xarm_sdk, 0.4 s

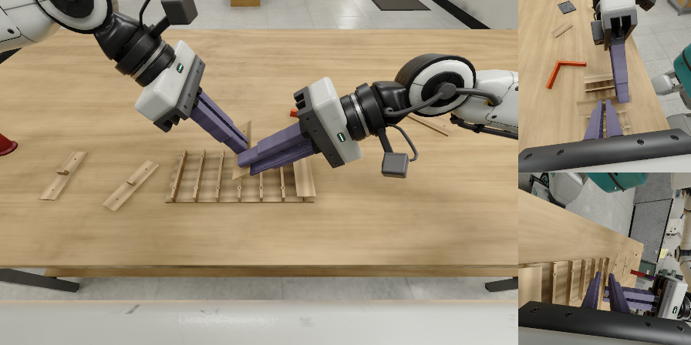R 365 15 109, 0 82 -57, 1 57 82, 18. L 408 37 113, -2 -57 -82, -100 1 2, 7. Base. Camera 142 0 397, 58 0 -82, 0 -100 0
right.set_servo_cartesian([365.0, 15.4, 109.3, 124.7, -0.3, 179.9])
right.set_gripper_position(120)
left.set_servo_cartesian([408.5, 36.6, 112.8, 178.9, -34.6, -90.1])
left.set_gripper_position(45)
base.move(0.0, 0.0, 0.0)

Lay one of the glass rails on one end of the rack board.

right.set_servo_cartesian([365.0, 2.2, 118.4, 124.7, -0.4, 179.9])
left.set_servo_cartesian([408.6, 36.9, 112.6, 178.9, -34.6, -90.1])
left.set_gripper_position(1)
base.move(-0.1, 0.0, 0.0)
